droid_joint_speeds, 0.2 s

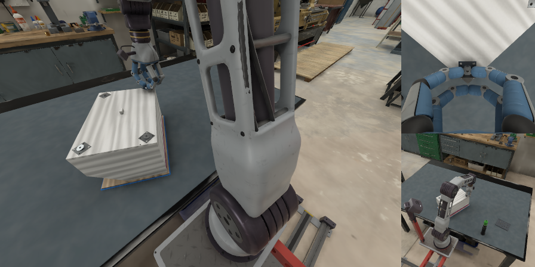R joints 7 17 96 5 69 -28, 833 -45 170, -2 8 -100, 95 32 0, 11, tips 18 -14 131, 18 13 130, -18 6 129, -18 -6 130. Torso joints 217. Base. Camera 311 138 430, 53 -45 -72, -65 -76 0

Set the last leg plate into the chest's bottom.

[0.01, 0.00, 0.05, 0.00, -0.05, -0.01, 1.00, 0.000, 0.000, 0.000, 0.000, 0.000, 0.000, 0.000, 0.000, 0.000, 0.000, 0.000, 0.000, 0.000, 0.000, 0.000, 0.00]
